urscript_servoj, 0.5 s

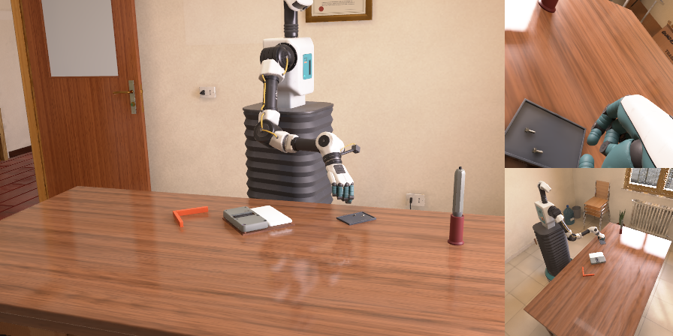R joints 6 29 84 4 -63 44, 460 -486 59, 0 0 -100, 76 -65 0, 3, tips 18 33 107, 18 60 108, 7 43 74, -10 40 66, -21 39 60. Torso joints 405. Base. Camera 1175 -2133 653, -54 81 -25, 84 54 -4
servoj([0.1111, 0.5036, 1.4714, 0.0648, -1.0910, 0.7650])
rq_move(246)
set_thumb([0.018, 0.033, 0.107])
set_index([0.018, 0.060, 0.108])
set_middle([0.007, 0.043, 0.074])
set_ring([-0.010, 0.040, 0.066])
set_little([-0.021, 0.039, 0.060])
set_torso([0.405])
set_base([0.000, 0.000, 0.0000])

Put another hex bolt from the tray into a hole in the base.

servoj([0.2068, 0.4642, 1.3878, 0.1949, -1.0030, 0.4289])
set_thumb([0.018, 0.034, 0.107])
set_little([-0.021, 0.039, 0.059])
set_base([0.000, 0.000, 0.0003])
